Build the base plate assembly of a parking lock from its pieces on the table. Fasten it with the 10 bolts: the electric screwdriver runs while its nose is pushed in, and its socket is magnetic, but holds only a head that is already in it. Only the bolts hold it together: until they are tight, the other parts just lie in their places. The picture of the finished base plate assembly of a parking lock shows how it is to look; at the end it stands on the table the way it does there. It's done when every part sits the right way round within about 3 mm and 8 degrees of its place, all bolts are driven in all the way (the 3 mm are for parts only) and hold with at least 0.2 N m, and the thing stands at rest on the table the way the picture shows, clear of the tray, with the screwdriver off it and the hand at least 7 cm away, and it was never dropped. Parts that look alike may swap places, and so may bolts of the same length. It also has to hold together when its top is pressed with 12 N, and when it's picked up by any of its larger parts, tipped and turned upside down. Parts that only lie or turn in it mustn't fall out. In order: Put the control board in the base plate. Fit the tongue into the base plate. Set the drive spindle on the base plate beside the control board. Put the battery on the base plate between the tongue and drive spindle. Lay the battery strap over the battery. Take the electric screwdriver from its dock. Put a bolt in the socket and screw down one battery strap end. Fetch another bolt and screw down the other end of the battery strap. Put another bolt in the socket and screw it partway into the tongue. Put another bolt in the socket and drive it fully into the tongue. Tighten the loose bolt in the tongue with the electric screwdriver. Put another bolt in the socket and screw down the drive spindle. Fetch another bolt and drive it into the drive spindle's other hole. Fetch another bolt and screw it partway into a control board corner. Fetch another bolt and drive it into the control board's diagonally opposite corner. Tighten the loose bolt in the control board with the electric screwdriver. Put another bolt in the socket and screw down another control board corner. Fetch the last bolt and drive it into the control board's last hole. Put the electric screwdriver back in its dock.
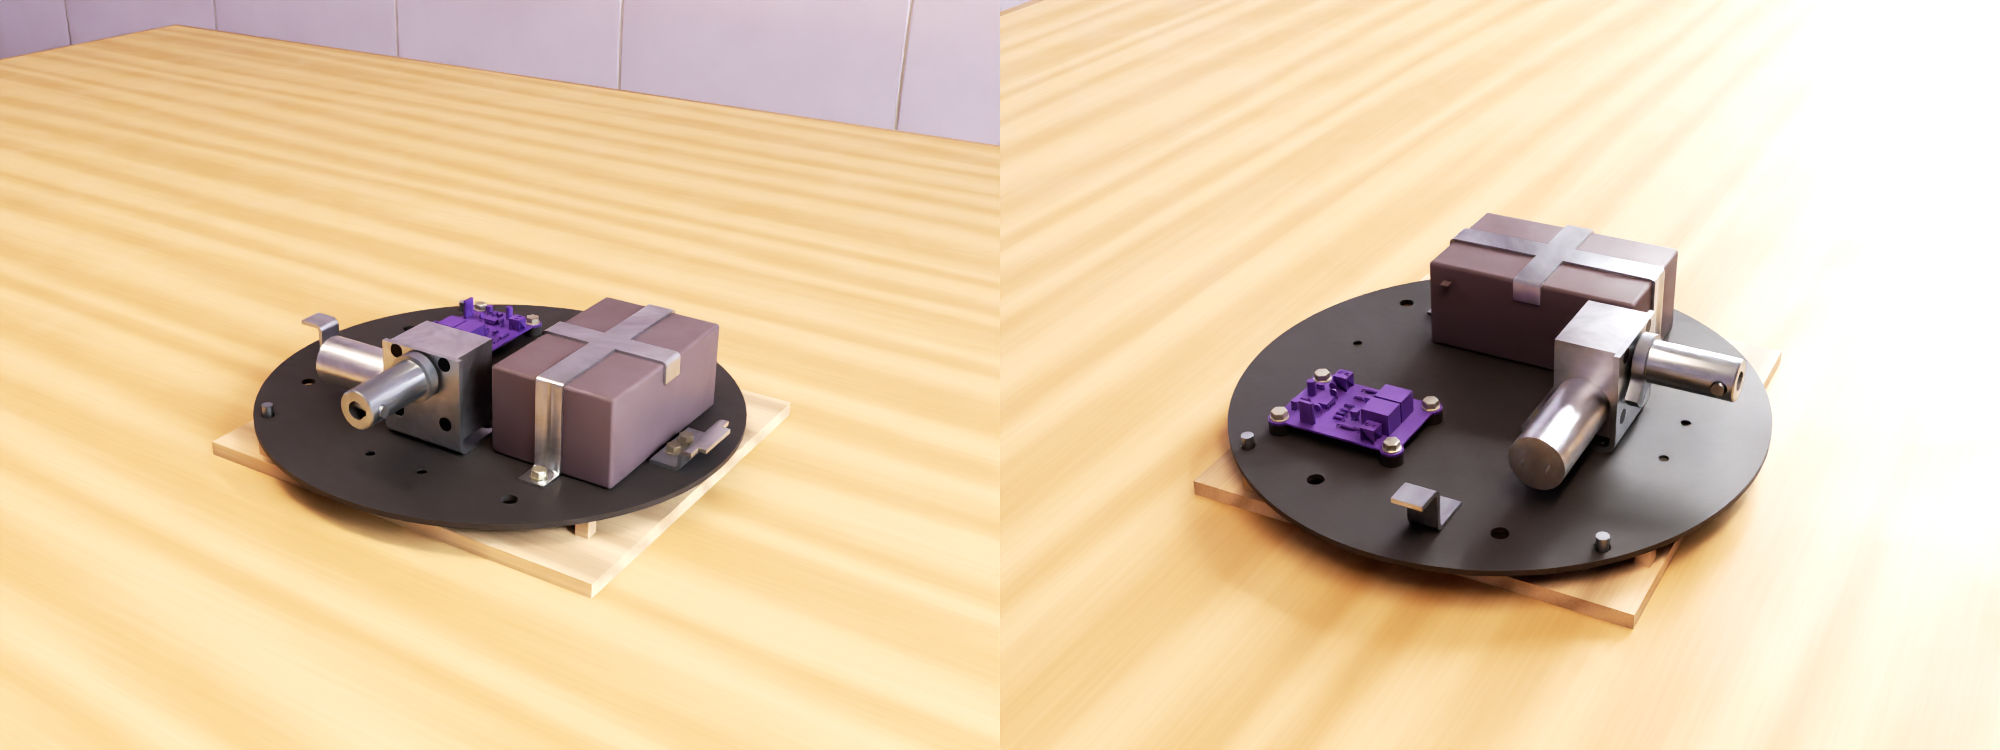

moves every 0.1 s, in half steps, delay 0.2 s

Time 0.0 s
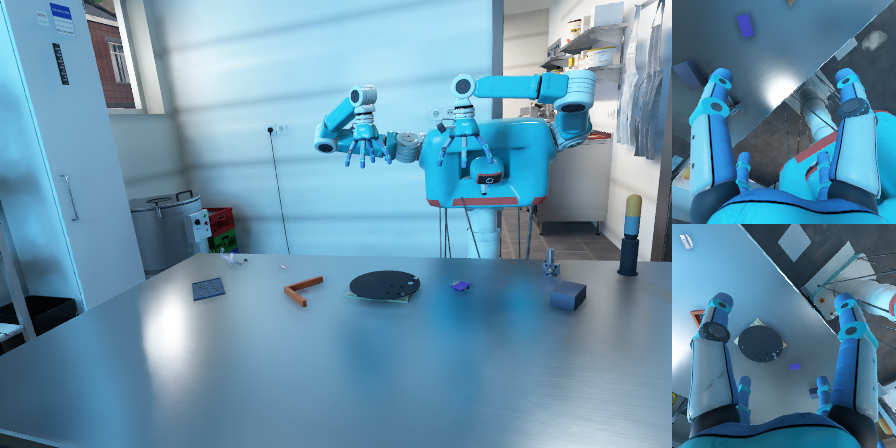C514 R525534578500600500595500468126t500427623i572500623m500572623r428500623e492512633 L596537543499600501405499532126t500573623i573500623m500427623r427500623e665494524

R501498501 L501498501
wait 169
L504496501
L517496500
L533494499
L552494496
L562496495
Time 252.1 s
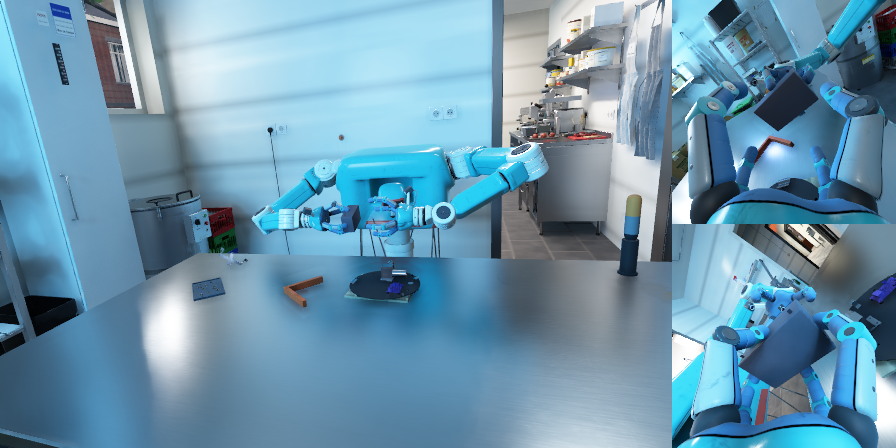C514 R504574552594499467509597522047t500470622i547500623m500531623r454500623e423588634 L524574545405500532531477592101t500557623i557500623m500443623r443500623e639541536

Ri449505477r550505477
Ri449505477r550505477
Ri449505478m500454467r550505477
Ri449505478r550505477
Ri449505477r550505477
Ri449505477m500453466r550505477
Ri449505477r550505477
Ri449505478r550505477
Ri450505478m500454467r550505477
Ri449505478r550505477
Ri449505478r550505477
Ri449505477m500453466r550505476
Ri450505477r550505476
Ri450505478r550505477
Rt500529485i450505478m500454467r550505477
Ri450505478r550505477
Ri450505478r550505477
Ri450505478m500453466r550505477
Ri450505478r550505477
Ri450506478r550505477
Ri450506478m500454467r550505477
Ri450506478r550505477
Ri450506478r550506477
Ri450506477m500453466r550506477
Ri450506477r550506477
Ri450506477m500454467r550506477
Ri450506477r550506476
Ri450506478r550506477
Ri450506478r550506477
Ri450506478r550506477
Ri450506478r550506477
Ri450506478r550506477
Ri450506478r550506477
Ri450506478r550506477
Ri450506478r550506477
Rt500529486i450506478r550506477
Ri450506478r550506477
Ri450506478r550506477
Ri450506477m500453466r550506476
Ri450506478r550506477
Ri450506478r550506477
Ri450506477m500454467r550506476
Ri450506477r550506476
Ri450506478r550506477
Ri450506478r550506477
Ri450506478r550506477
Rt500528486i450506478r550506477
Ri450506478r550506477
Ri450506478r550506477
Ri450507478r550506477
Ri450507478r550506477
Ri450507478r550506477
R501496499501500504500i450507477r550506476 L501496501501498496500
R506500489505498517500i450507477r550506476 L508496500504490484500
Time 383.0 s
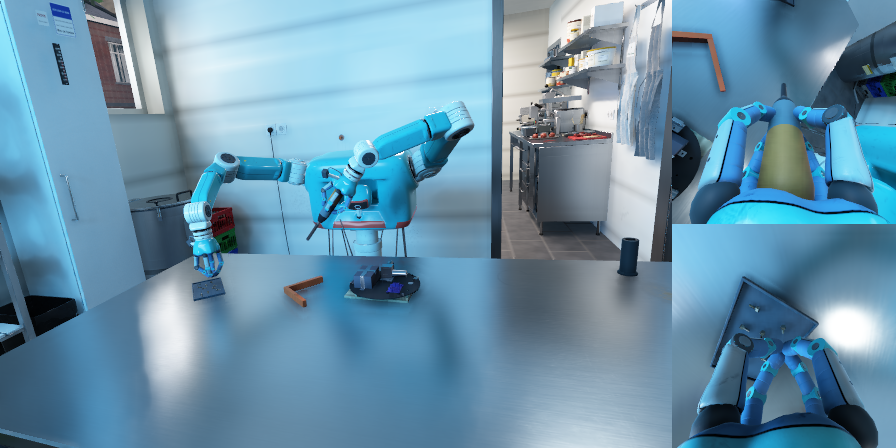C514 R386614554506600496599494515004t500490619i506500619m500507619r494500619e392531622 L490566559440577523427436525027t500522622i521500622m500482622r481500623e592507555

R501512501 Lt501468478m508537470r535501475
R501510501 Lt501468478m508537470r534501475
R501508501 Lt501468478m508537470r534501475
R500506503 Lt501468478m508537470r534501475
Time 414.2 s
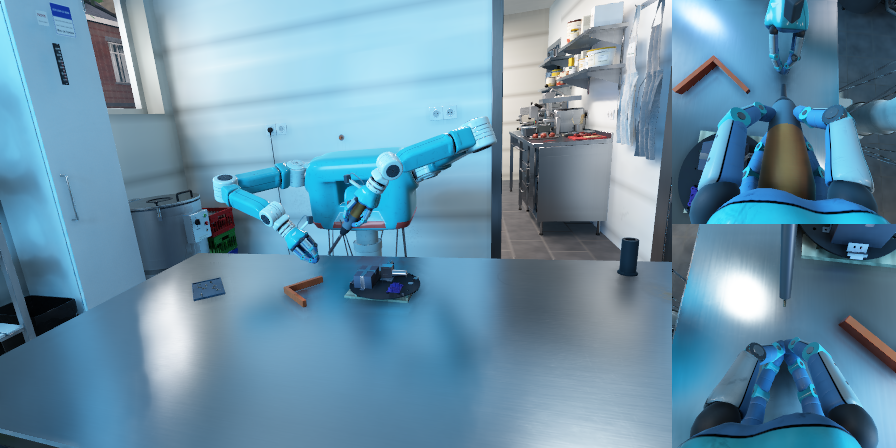C514 R474610565563575479429544446000t500496623i505500623m500506624r493500624e390550624 L507577553442578522465452580027t500523622i520500622m500482622r481500623e608519553

Lt502469480i457501457m509536472r534502476
Lt502469479i457501456m509536471r534502475
Lt502469479i457501456m509536471r534502475
Lt502469480i457501457m509536472r534502476
Lt502469480i457501457m509536472r534502476
Lt502469480i457501457m509536472r534502476
Lt502469479i457501457m509536471r534502475
Lt502469479i457501457m509536471r534502475
Lt502469480i457501457m509536472r534502475
Lt502469480i457501457m509536472r534502475
Lt502469480i457501457m509536472r534502475
Lt502469479i457501456m509536471r534502475
Lt502469479i457501456m509536471r534502475
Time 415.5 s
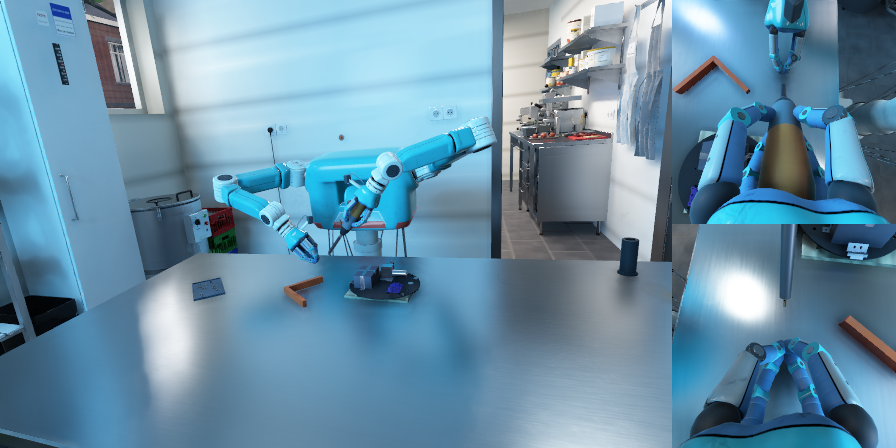C514 R474610565563575479429544446000t500496623i505500623m500506624r493500624e390550624 L507577553442578522465452580027t500523622i520500622m500482622r481500623e608519553

Lt502469480i457501457m509536472r534502475
Lt502469480i457501457m509536472r534502475
Lt502469480i457501457m509536472r534502475
R494494503500502500500t500512492i482500488m500479486r521500486 L504490499t502469480i457501457m509536472r534502476
R480488505500504500500t500504496i492500494m500489492r511500492 L509478492500498497500t502469479i457502456m509536471r534502475
R463486502507516499500t500494499i504500499m500503497r498500497 L509468475502490490500t502469480i457502457m509536472r534502475
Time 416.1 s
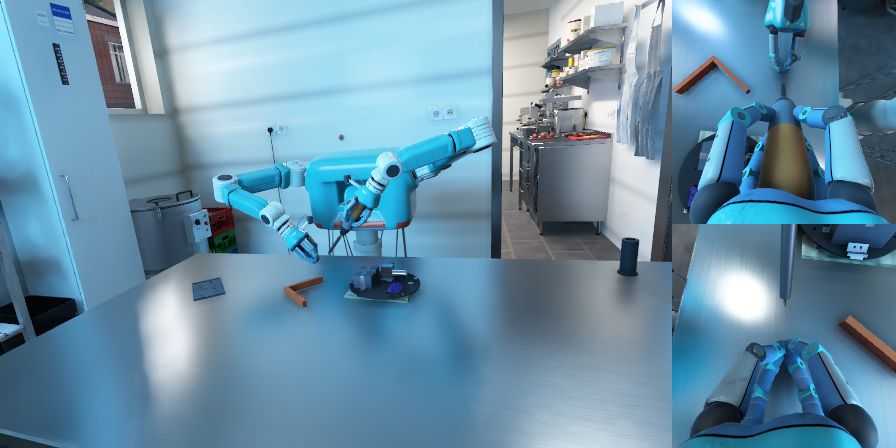C514 R473610565563575478428545447000t500496623i505500623m500506624r493500624e389550624 L508576552442579522465452580027t500523622i520500622m500482622r481500623e609519553

R443490494517536500500t500490500i510500500m500508499r492500499 L503462452502480479500t502469480i457502457m509536472r534502475
R427494485524552499500t500491501 L498458432502472470500t502469480i457502457m509536472r534502475
R415496482528562497500 L498456418502466465500t502469480i457502457m509536472r534502476
R410494482530568499500i503500501 L497458411502464462500t502469479i457502457m509536472r534502475
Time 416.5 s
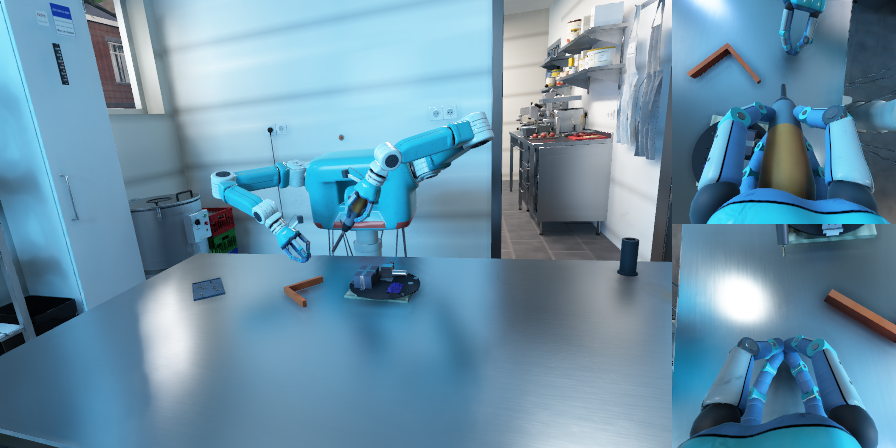C514 R462609563557577472418550471011t500488623i512500622m500512623r488500623e386546630 L509570542451586516448457573027t500523622i520500622m500482622r482500623e604513554

R408494483531568500500e493464521 L495472407502460459500t502468479i457502457m509536472r534502475e405472500
R411494484531566497500m500501500 L497484408502460459500t502468479i457502457m509536472r534502475
R421494482528562497500 L497490414500464463500t502469480i457502457m509536472r534502475
R428494484527558499500 L498494421500468466500t502469480i457502457m509536472r534502475
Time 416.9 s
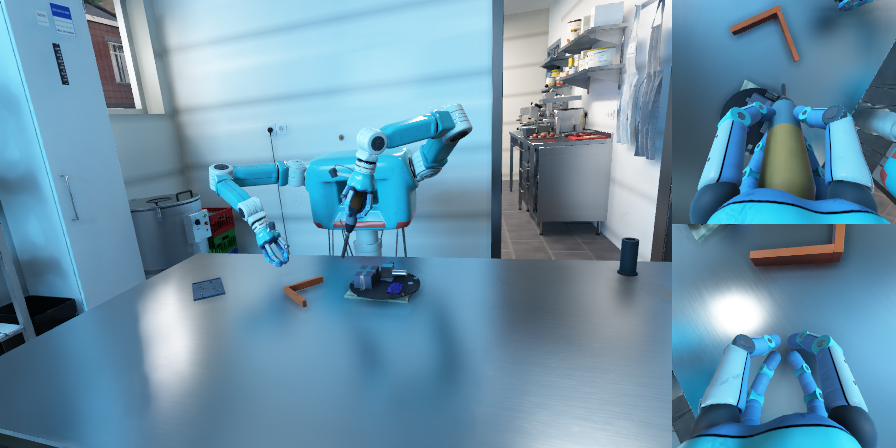C514 R441608558542584466418551526015t500485623i515500623m500514623r485500623e384539635 L509565521476597508419476553027t500522622i520500622m500482622r482500623e584508554

R424492482527560499500 L499510436502472470500t502469479i457502457m509536472r534502475
R414494481530564499500 L499530453500478477500t502468479i457502457m509536472r534502475
R411494478531568500500 L502542476499488484500t502468479i457502457m509536472r534502475
R413490476531568500500e516484473 L501542496t502469479i457502457m509536472r534502475
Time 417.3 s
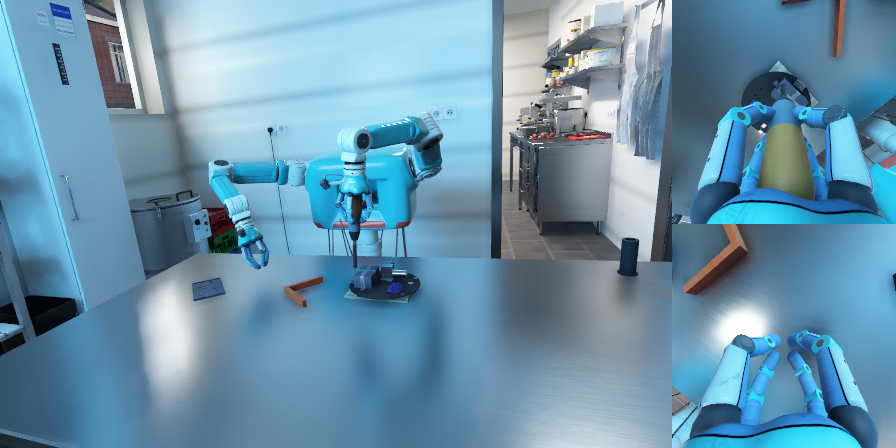C514 R423607554527591469442542570016t500485623i515500623m500515623r485500623e384536635 L509568507496600506406494534027t500522622i520500622m500482622r482500623e564515554

R411490478531568500500 L503534506t502469480i457502457m509536472r534502475
R410490479531568497500 L503522506499500501500t502469479i457502457m509536472r534502475
R408494478531570497500 L501510504t502468479i457502457m509536472r534502475
R413498476531568500500 Lt502468479i457502457m509536472r534502475
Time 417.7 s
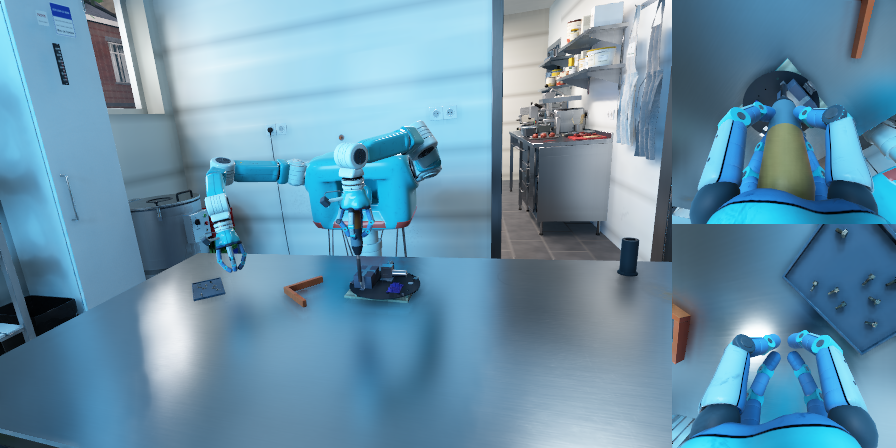C514 R400606548514598483494518598016t500485623i515500623m500515623r485500623e388535628 L509577506499600506406497533027t500522622i520500622m500482622r482500623e563519552

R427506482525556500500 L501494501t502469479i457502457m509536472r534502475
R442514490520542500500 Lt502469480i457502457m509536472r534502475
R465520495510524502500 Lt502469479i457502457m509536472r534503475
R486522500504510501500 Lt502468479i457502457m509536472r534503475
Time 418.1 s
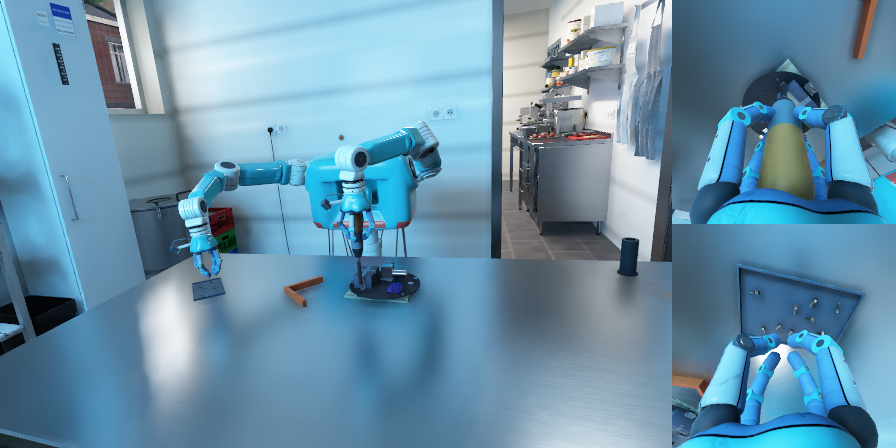C514 R385609544511599497531500595016t500485623i515500623m500515623r485500623e395540617 L509577506499600506406497533027t500522622i520500622m500482622r482500623e564519552

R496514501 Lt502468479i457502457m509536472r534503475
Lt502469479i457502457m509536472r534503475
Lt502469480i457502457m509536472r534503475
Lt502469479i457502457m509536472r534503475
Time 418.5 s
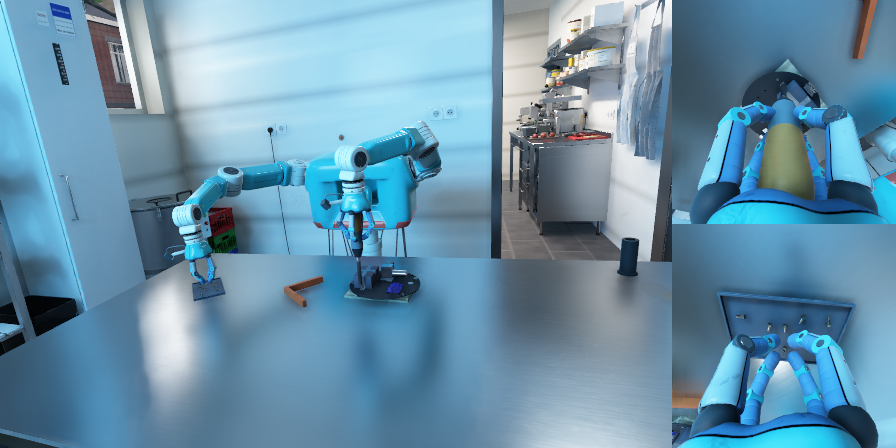C514 R384612544510599497533499594016t500485623i515500623m500515623r485500623e397543615 L509577506499600506406497533027t500522622i520500622m500482622r482500623e564519552

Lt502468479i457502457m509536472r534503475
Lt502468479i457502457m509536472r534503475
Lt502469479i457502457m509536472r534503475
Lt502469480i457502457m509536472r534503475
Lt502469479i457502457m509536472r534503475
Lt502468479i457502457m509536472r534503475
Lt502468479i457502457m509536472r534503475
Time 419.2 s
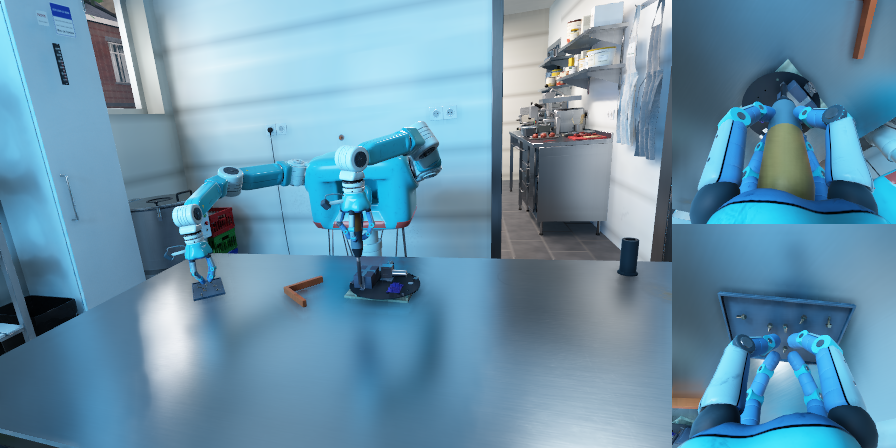C514 R384612544510599497533499594016t500485623i515500623m500515623r485500623e397543615 L509577506499600506406497533027t500522622i520500622m500482622r482500623e564519552

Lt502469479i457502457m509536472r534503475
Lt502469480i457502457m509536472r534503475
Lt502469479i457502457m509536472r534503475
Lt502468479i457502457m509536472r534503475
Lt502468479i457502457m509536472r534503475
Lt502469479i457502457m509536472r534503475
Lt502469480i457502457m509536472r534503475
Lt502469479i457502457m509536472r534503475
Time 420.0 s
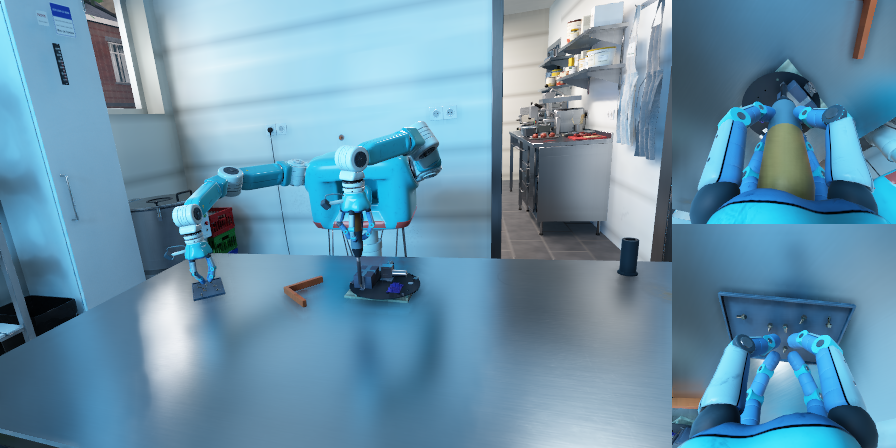C514 R384612544510599497533499594016t500485623i515500623m500515623r485500623e397543615 L509577506499600506406497533027t500522622i520500622m500482622r482500623e564519552

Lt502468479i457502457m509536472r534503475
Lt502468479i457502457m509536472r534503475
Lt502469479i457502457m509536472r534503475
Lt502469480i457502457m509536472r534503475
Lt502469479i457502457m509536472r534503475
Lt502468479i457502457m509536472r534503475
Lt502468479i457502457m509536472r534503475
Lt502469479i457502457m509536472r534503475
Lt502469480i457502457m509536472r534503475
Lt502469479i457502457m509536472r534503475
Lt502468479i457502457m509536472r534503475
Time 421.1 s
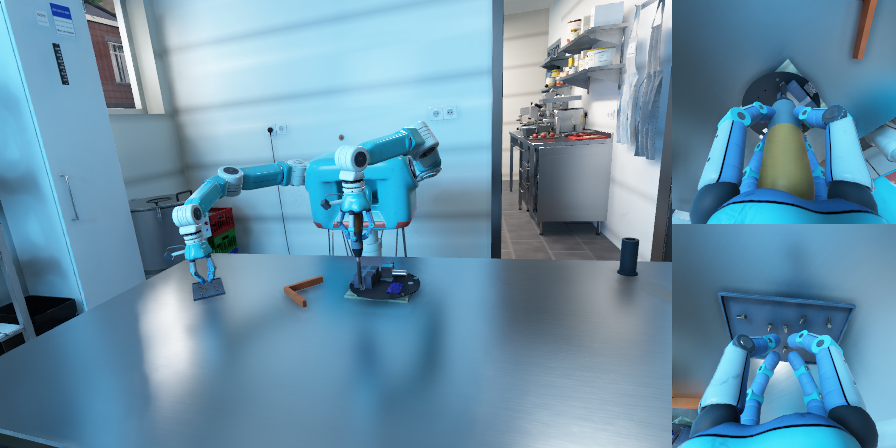C514 R384612544510599497533499594016t500485623i515500623m500515623r485500623e397543615 L509577506499600506406497533027t500522622i520500622m500482622r482500623e564519552

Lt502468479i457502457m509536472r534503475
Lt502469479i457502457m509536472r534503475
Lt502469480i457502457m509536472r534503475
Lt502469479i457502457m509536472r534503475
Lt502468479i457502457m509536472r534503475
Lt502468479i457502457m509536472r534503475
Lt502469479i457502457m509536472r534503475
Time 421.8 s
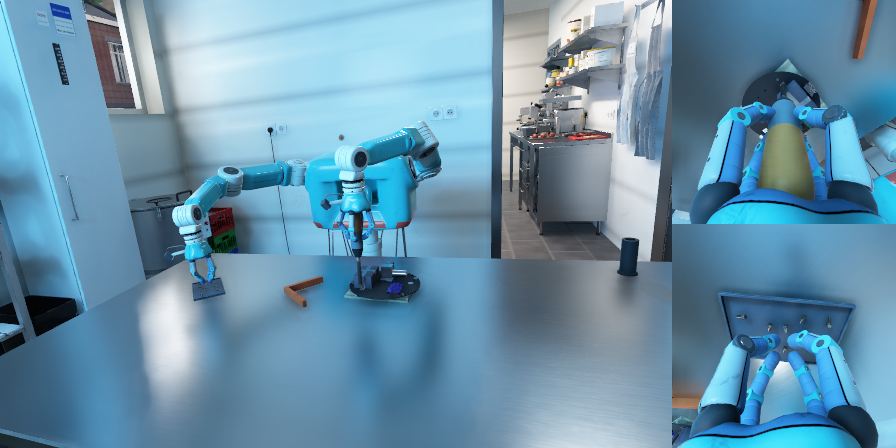C514 R384612544510599497533499594016t500485623i515500623m500515623r485500623e397543615 L509577506499600506406497533027t500522622i520500622m500482622r482500623e564519552

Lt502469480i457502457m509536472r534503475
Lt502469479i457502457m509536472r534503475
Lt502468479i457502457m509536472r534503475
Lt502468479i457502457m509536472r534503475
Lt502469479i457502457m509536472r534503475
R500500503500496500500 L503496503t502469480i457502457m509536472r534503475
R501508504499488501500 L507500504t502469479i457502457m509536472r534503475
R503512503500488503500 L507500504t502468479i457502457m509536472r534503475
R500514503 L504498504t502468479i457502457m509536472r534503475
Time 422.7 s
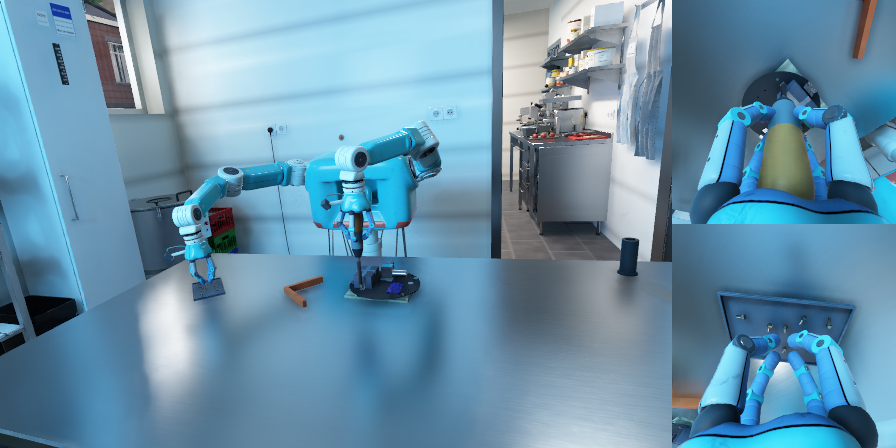C514 R384614544510599497528500596016t500485623i515500623m500515623r485500623e397544615 L510578507499600506406497533027t500522622i520500622m500482622r482500623e565519552

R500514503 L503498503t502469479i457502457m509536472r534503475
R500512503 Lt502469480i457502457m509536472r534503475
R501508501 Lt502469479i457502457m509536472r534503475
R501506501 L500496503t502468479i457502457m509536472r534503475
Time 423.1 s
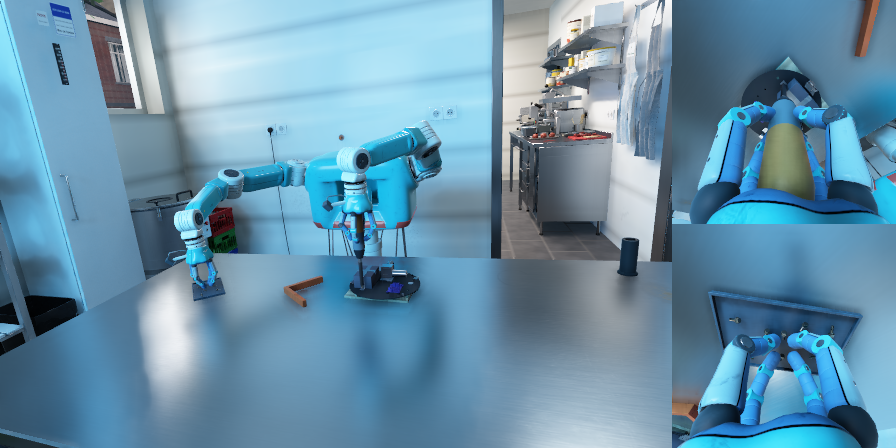C514 R384617544509600498527499596016t500485623i515500623m500515623r485500623e397546614 L511578507499600506406497533027t500522622i520500622m500482622r482500623e566518552

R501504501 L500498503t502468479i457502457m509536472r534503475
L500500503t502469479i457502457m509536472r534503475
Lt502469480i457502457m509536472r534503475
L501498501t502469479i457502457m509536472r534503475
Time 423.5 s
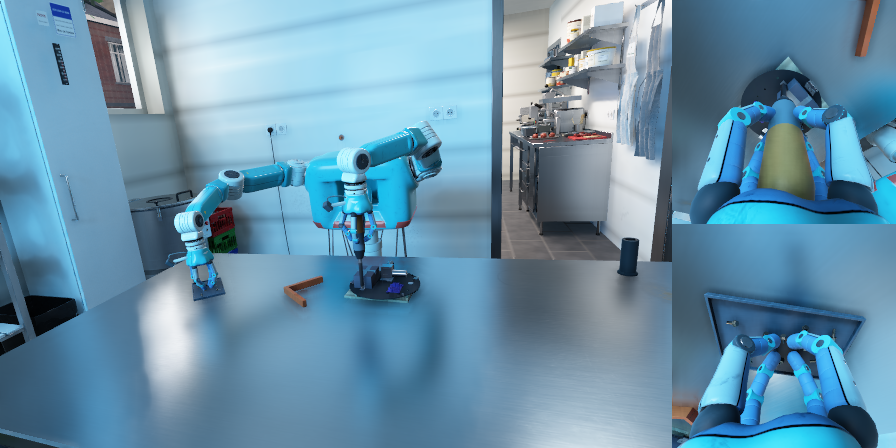C514 R384618544509600498527500596016t500485623i514500623m500515623r485500623e398546614 L511579507499600505406497533027t500522622i520500622m500482622r482500623e566519552

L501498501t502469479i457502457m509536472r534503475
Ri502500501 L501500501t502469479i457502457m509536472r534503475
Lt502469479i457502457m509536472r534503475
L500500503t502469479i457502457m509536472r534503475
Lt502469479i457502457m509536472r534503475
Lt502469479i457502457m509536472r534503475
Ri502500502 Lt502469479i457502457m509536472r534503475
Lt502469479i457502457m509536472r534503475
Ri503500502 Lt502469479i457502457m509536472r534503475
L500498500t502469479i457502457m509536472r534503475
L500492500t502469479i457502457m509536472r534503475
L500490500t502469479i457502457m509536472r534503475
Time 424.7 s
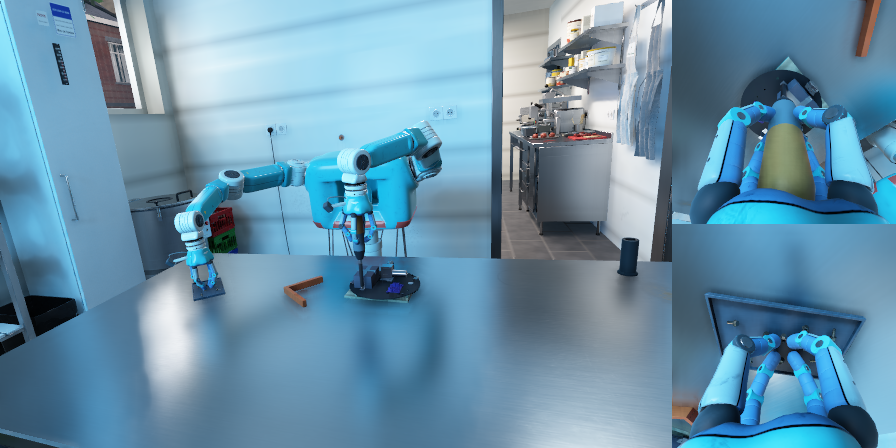C514 R384618544509600498527500596016t500485623i514500623m500515623r485500623e398546614 L511579507499600505406497533027t500522622i520500622m500482622r482500623e566519552

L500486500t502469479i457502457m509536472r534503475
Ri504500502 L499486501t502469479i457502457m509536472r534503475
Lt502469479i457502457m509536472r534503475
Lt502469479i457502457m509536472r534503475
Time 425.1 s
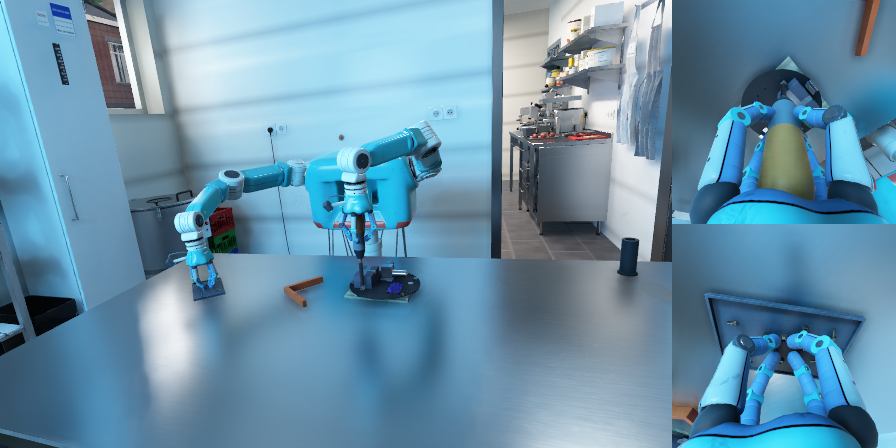C514 R384618544509600498527500596016t500485623i514500623m500515623r485500623e398546614 L511578507499600506406497533027t500522622i520500622m500482622r482500623e565519552

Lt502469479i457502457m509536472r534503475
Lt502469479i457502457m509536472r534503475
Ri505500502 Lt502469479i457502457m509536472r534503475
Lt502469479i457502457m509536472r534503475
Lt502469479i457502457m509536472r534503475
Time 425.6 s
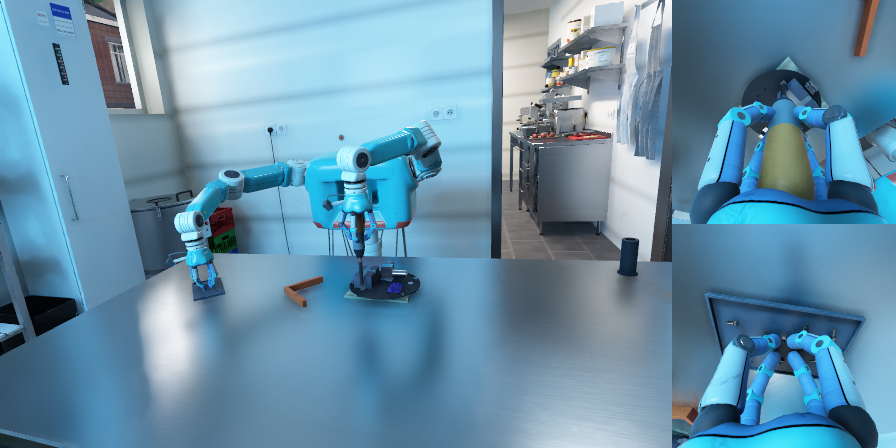C514 R384618544509600498527500596016t500485623i514500623m500515623r485500623e398546614 L511578507499600506406497533027t500522622i520500622m500482622r482500623e565519552

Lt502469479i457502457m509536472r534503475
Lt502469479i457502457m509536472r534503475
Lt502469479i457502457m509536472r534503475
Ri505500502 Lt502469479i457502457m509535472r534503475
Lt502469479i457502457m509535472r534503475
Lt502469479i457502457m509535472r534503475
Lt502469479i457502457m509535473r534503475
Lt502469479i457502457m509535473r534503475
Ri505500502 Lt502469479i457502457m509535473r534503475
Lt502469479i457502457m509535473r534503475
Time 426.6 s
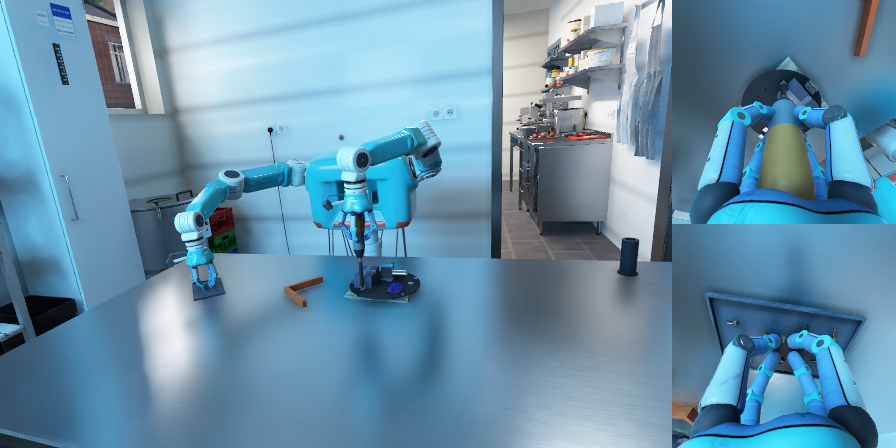C514 R384618544509600498527500596016t500485623i514500623m500515623r485500623e398546614 L511578507499600506406497533027t500522622i520500622m500482622r482500623e565519552

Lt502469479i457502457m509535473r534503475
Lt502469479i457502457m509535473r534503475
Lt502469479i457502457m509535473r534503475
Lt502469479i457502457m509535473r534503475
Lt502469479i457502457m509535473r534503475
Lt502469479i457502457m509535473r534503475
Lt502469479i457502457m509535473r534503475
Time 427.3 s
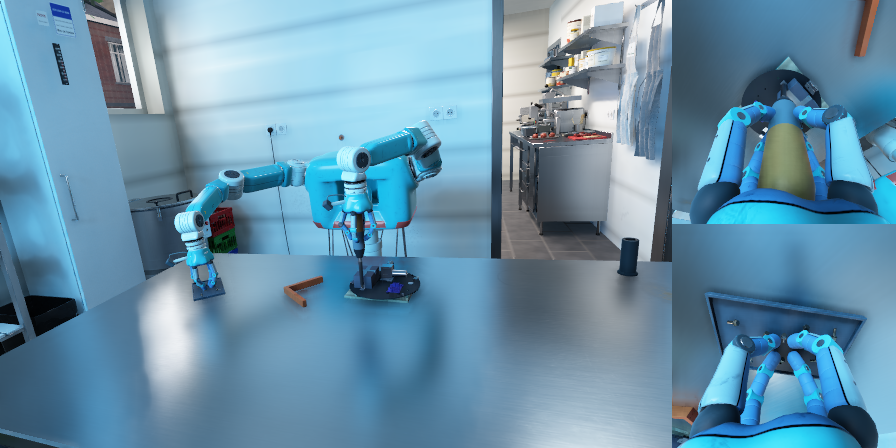C514 R384618544509600498527500596016t500485623i515500623m500515623r485500623e398546614 L511578507499600506406497533027t500522622i520500622m500482622r482500623e565519552

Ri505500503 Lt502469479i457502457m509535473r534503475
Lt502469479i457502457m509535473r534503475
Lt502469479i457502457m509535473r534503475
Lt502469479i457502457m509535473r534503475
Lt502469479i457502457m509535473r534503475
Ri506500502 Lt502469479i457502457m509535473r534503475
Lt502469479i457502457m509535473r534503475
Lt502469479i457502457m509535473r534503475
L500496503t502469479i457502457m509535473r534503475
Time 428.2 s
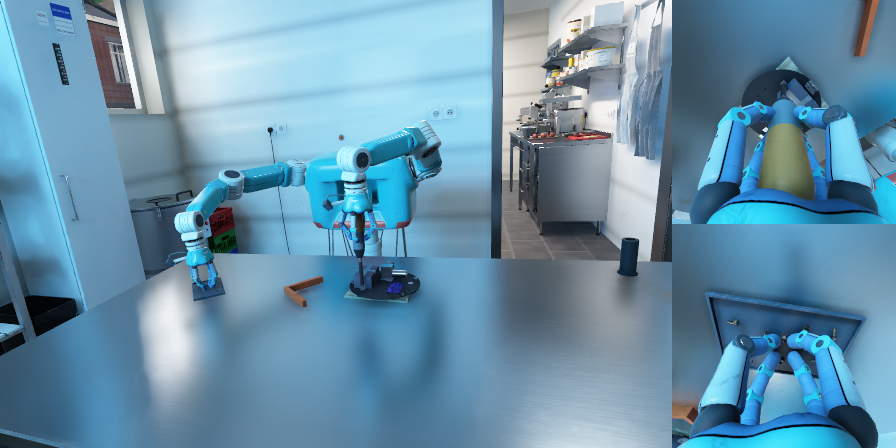C514 R384618544509600498527500596016t500485623i515500623m500515623r485500623e398546614 L511578507499600506406497533027t500522622i520500622m500482622r482500623e565519552

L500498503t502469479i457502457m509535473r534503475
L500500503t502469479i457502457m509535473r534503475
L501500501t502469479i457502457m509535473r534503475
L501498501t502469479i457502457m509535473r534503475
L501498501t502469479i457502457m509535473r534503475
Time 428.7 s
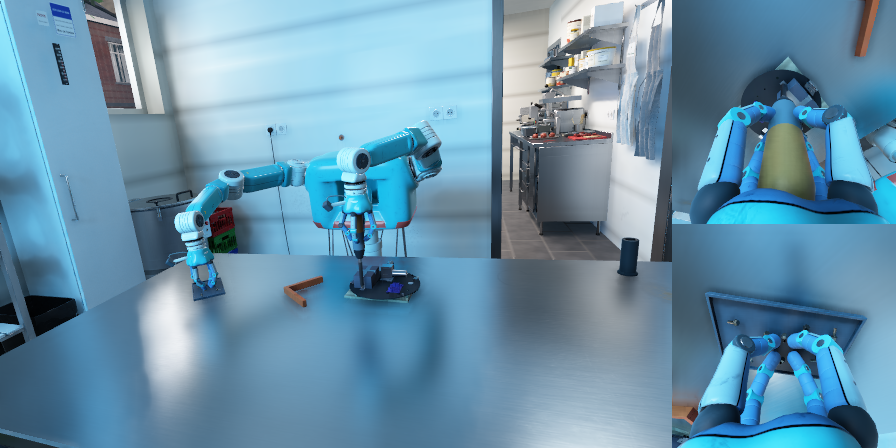C514 R384618544509600498527500596016t500485623i515500623m500515623r485500623e398546614 L511579507499600505406497533027t500522622i520500622m500482622r482500623e566519552

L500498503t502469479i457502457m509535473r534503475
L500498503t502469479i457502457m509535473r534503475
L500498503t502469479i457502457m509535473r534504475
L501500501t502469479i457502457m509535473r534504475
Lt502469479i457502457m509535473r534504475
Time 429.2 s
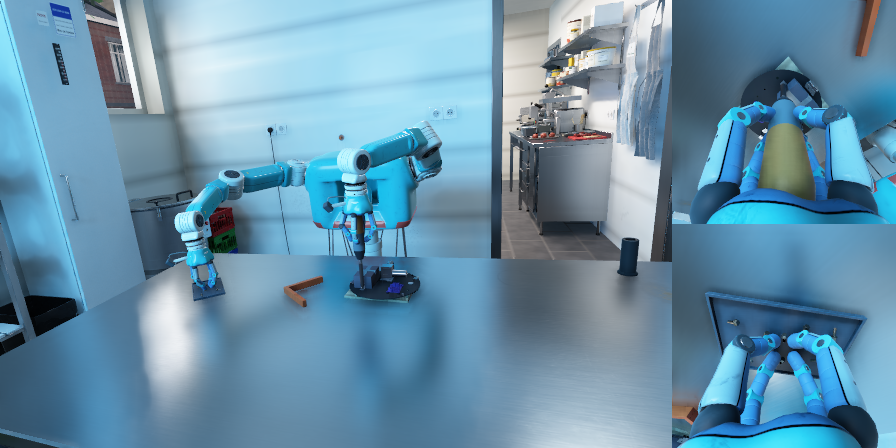C514 R385618544509600498527500596016t500485623i515500623m500515623r485500623e398546614 L511579507498600505406497533027t500522622i520500622m500482622r482500623e566519552

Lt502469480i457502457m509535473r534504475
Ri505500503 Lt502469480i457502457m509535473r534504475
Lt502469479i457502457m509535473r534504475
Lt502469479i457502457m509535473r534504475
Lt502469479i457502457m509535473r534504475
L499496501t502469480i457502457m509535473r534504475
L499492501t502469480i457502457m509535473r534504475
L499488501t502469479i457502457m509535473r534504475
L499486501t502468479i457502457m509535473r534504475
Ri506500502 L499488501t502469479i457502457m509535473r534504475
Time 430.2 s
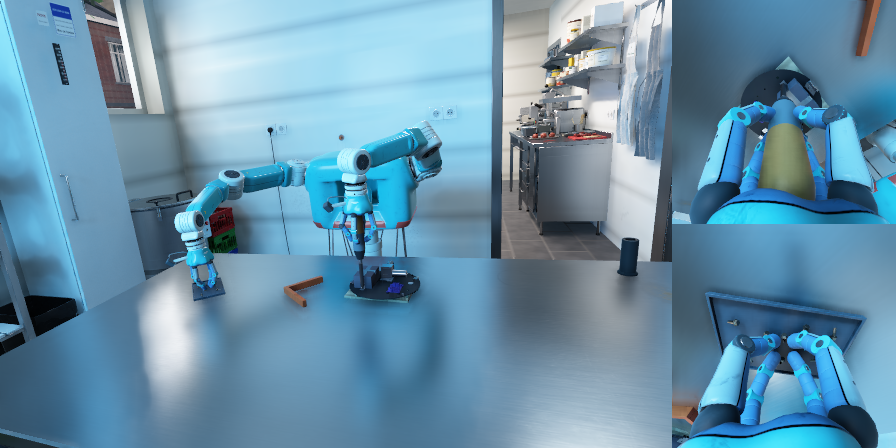C514 R384618544509600498527500596016t500485623i514500623m500515623r485500623e398546614 L511579507499600506406497533027t500522622i520500622m500482622r482500623e566519552

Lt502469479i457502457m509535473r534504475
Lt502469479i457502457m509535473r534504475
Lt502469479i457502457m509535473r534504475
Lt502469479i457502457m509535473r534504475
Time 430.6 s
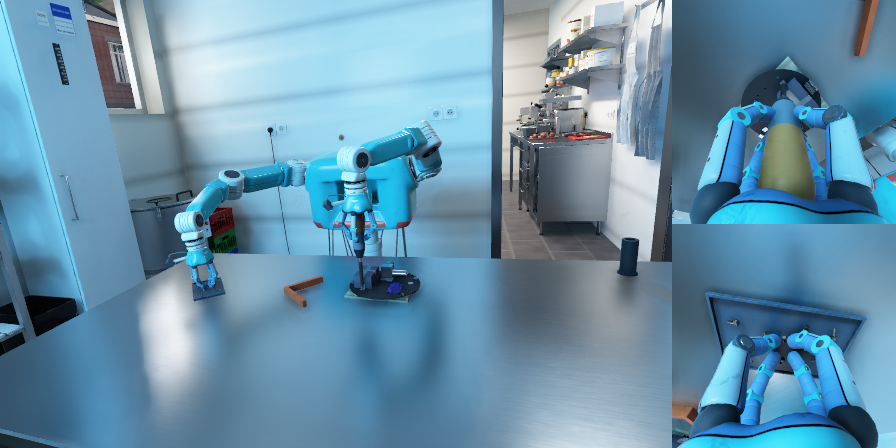C514 R384618544509600498527500596016t500485623i515500623m500515623r485500623e398546614 L511578507499600506406497533027t500522622i520500622m500482622r482500623e566518552

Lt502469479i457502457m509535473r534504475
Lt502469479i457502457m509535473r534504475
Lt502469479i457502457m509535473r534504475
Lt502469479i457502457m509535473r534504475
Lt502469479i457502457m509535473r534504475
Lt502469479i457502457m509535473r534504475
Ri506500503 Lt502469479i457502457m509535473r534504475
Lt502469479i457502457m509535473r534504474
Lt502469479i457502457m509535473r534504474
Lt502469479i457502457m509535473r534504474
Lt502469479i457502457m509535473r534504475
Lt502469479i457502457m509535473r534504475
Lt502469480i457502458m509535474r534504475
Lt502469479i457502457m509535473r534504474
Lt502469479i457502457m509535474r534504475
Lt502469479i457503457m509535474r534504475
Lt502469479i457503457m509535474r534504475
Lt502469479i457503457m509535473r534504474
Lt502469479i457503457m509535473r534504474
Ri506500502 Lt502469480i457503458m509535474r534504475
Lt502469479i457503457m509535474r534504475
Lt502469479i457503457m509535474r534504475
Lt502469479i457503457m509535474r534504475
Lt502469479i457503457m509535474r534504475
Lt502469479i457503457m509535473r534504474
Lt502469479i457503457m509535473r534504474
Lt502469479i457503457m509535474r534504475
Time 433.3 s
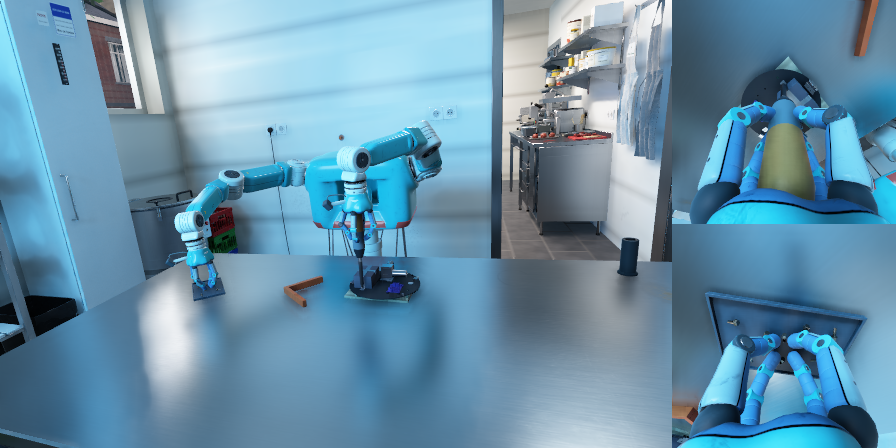C514 R385618544509600498527500596016t500485623i515500623m500515623r485500623e398546614 L511578507499600506406497533027t500522622i520500622m500482622r482500623e566518552

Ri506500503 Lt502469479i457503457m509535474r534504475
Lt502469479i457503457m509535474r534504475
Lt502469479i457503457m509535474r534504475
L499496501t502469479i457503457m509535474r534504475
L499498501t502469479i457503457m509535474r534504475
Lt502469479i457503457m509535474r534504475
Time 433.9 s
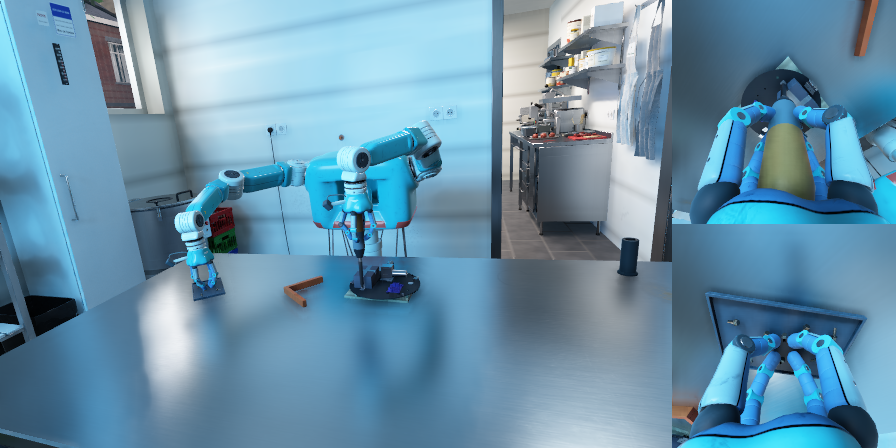C514 R385618544509600498527500596016t500485623i515500623m500515623r485500623e398546614 L510578507499600506406497533027t500522622i520500622m500482622r482500623e565519552

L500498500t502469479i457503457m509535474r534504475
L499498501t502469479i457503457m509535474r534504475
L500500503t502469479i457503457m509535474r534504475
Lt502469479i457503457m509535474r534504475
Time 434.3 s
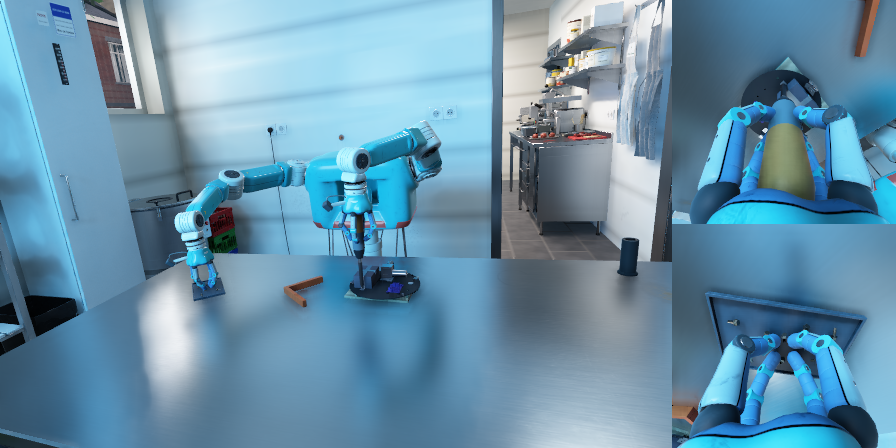C514 R385618544509600498527500596016t500485623i515500623m500515623r485500623e398546614 L510579507499600506406497533027t500522622i520500622m500482622r482500623e565519552

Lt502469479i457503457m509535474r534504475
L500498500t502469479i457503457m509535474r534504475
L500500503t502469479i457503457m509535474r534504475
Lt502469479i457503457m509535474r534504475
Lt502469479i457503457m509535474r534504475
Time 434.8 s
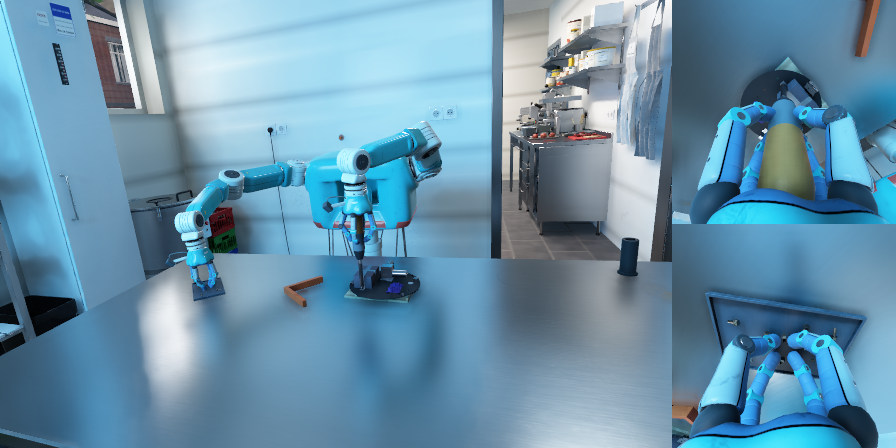C514 R385618544509600498527500596016t500485623i515500623m500515623r485500623e398546614 L510580507499600506406497533027t500522622i520500622m500482622r482500623e566519551

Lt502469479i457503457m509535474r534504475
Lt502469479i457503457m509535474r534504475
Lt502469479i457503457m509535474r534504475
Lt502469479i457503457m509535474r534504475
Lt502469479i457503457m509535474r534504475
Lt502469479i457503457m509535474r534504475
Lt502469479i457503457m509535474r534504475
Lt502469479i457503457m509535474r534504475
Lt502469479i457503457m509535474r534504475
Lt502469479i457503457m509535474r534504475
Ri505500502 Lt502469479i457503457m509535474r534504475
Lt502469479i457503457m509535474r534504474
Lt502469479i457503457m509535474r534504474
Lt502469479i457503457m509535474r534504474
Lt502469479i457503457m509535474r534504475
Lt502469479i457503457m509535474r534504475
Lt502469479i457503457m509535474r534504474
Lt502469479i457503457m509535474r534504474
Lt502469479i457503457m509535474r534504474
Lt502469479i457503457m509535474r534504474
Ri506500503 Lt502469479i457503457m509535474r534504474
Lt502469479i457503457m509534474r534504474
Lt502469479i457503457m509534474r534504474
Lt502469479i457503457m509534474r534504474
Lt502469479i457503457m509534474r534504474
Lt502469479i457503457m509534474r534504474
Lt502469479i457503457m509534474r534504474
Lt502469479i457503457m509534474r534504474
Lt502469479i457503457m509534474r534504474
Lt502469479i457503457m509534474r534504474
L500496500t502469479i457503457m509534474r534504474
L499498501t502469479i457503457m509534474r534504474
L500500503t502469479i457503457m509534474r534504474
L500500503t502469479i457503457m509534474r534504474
